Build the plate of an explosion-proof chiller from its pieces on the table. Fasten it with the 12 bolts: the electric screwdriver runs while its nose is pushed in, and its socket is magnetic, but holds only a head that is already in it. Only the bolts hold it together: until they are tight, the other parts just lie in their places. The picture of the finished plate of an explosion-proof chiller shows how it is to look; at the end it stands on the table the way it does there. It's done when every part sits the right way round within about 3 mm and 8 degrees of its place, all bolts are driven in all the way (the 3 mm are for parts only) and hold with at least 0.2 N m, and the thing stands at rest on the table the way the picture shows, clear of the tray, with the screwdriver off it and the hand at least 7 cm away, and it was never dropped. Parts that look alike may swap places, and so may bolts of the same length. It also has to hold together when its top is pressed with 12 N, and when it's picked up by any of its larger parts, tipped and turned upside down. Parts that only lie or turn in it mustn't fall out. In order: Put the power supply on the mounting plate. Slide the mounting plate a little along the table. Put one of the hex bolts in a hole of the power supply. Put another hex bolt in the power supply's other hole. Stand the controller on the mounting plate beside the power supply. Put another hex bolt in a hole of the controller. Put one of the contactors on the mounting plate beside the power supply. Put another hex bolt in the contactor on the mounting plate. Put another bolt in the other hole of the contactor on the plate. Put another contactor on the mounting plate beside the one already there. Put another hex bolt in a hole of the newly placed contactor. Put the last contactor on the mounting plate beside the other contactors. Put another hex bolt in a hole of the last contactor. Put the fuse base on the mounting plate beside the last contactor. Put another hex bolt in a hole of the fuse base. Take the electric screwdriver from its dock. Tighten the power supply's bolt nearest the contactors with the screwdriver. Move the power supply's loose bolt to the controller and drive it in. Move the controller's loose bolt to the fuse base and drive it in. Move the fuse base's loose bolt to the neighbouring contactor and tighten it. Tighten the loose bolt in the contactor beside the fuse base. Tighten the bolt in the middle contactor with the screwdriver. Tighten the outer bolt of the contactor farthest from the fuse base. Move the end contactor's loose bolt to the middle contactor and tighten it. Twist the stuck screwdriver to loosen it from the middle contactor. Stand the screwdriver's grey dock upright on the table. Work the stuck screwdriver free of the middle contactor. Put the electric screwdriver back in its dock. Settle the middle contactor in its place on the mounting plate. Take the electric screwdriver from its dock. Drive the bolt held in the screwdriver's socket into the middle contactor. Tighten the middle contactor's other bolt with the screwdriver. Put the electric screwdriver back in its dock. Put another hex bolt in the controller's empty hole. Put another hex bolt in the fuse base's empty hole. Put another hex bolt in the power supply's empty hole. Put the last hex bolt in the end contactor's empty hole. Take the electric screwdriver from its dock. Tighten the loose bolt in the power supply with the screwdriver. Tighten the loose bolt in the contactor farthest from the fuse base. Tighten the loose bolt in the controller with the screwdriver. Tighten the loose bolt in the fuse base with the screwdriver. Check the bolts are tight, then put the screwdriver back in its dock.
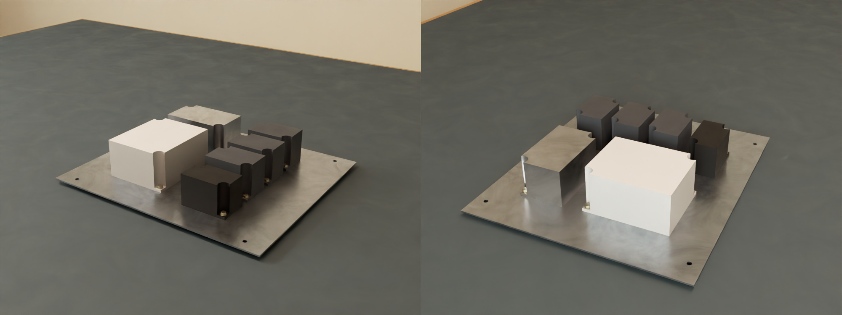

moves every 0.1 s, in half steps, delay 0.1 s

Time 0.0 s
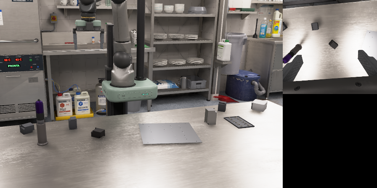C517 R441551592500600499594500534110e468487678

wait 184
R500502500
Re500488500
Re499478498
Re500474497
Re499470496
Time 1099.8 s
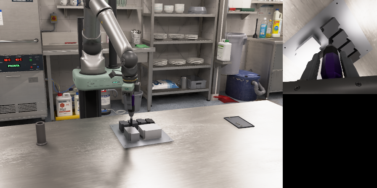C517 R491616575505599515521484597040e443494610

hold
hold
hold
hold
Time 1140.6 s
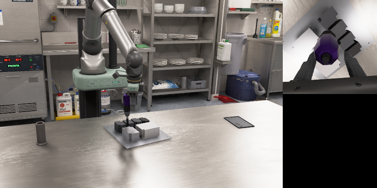C517 R494616575502599513509486599056e446495609

hold
hold
hold
hold
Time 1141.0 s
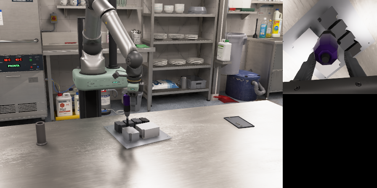C517 R494616575502599513509486599056e446495609

hold
hold
hold
hold
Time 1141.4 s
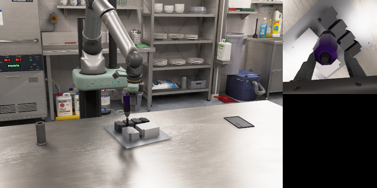C517 R494616575502599513509486599056e446495609

hold
hold
hold
hold
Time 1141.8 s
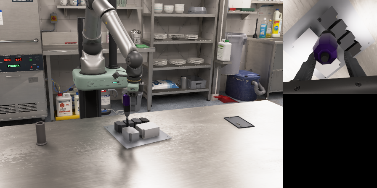C517 R494616575502599513509486599056e446495609

hold
hold
hold
hold
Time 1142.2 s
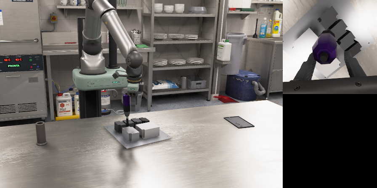C517 R494616575502599513509486599056e446495609

hold
hold
hold
hold
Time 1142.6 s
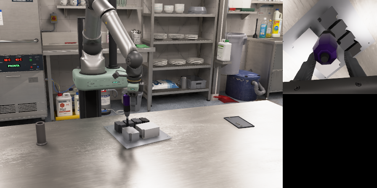C517 R494616575502599513509486599056e446495609

hold
hold
hold
hold
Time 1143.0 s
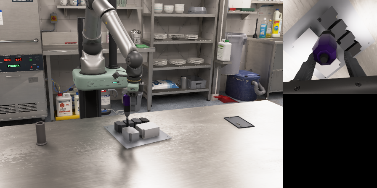C517 R494616575502599513509486599056e446495609

hold
hold
hold
hold
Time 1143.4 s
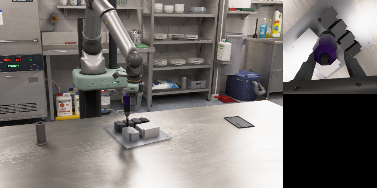C517 R494616575502599513509486599056e446495609

hold
hold
hold
hold
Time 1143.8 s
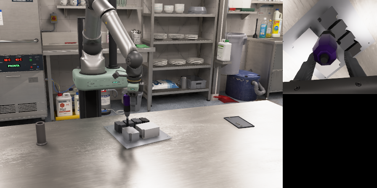C517 R494616575502599513509486599056e446495609

hold
hold
hold
hold
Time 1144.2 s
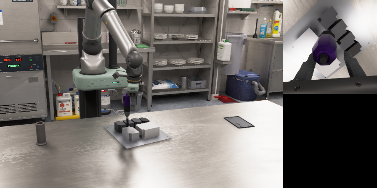C517 R494616575502599513509486599056e446495609

hold
hold
hold
hold
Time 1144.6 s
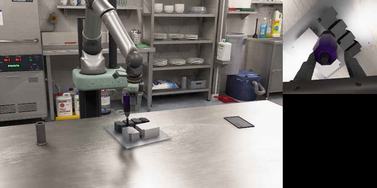C517 R494616575502599513509486599056e446495609

hold
hold
hold
hold
